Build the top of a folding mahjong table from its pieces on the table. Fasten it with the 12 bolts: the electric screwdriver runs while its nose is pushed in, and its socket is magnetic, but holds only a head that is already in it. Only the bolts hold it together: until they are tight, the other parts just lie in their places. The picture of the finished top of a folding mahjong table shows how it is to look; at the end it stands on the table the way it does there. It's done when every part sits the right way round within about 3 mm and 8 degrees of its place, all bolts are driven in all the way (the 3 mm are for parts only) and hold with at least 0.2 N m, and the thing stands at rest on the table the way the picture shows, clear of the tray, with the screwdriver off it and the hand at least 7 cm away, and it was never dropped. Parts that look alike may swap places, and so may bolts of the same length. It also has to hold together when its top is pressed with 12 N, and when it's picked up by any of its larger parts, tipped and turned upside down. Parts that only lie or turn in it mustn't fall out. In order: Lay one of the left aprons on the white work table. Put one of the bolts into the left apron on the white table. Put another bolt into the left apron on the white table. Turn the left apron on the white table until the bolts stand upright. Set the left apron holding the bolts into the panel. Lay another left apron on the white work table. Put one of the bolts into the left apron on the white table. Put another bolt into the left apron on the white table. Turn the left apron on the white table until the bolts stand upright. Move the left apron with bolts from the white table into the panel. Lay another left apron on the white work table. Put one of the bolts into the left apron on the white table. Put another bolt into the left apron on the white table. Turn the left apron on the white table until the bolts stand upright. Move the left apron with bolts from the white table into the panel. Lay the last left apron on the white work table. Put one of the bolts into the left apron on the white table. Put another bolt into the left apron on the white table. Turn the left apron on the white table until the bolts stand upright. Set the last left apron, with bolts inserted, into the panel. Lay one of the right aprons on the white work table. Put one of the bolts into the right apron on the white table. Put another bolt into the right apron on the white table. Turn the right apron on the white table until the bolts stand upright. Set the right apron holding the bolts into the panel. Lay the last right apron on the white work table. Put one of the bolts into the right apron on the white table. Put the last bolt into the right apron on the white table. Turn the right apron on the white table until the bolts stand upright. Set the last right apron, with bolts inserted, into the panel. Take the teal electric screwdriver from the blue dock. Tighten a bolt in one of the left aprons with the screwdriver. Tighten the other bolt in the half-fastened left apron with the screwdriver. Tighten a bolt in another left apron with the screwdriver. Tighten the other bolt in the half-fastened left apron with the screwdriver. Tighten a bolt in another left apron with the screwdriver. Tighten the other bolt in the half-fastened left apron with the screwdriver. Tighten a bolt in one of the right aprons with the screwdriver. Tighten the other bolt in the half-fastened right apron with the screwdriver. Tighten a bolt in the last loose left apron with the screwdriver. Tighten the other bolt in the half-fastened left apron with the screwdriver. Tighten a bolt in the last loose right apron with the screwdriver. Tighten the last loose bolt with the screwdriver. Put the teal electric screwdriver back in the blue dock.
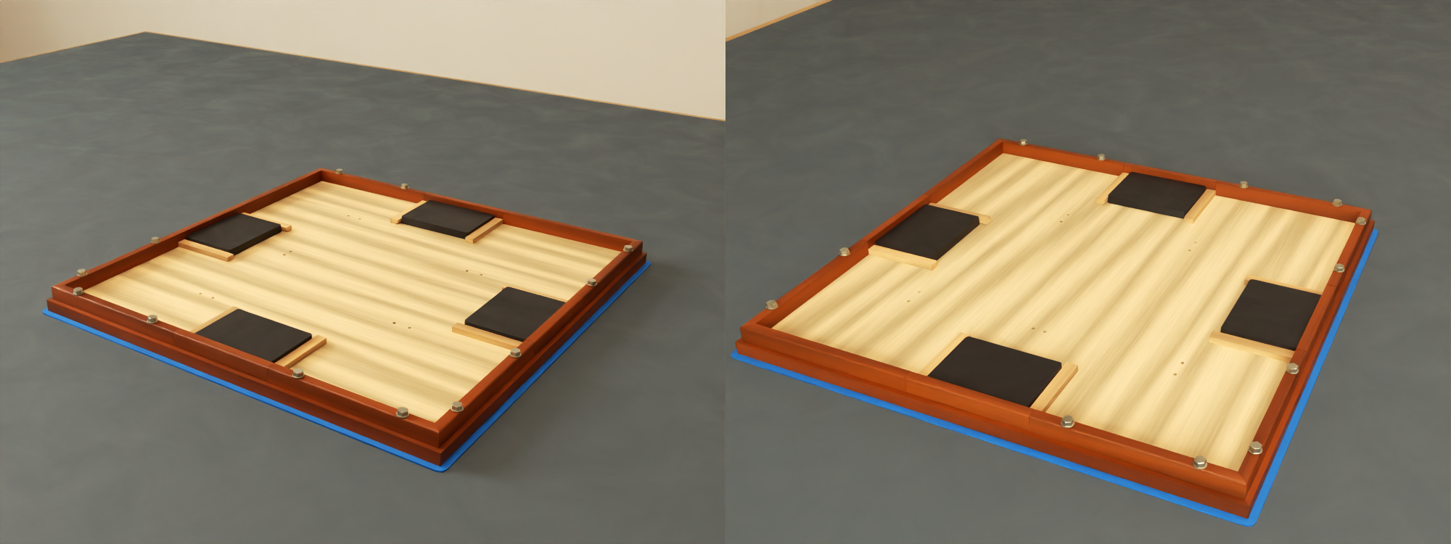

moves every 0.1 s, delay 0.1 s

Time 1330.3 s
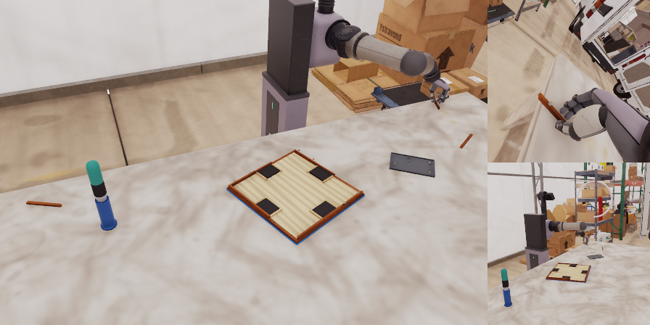C537 R705719655498600501600502494011t513527604i520551605m505551605r492534555e645649594

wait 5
Rm501501500
Rt500503500i500498500m501497500
Rt500505500i500497500m500496500
R499499501i500496500m500495500
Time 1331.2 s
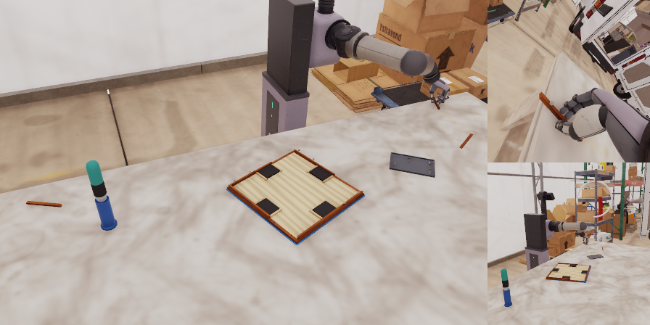C537 R705720655499600501600501494011t513528604i520551605m506551605r492534555e645649595

Rt500505500i500496500m500495500
Rt500506500i500496500m500495500
Rt500501500m499500500
Rt500506498i499499500m499498499
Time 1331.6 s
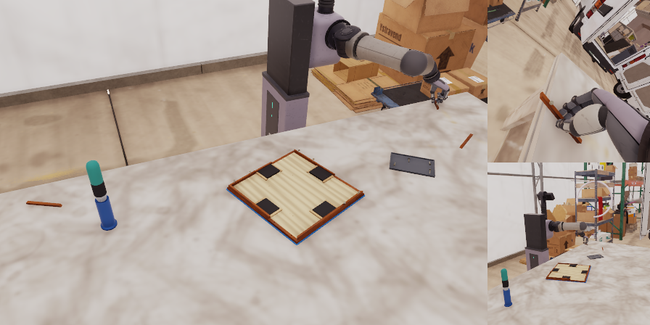C537 R704719655499600501600502494003t513530606i520547605m506546606r492534555e645649595

R500498500t501509497i499498499m499497498r500500498
R500496500t501509497m500496498
R500492501t501509497i499496498m500495498r500500497
R499490501
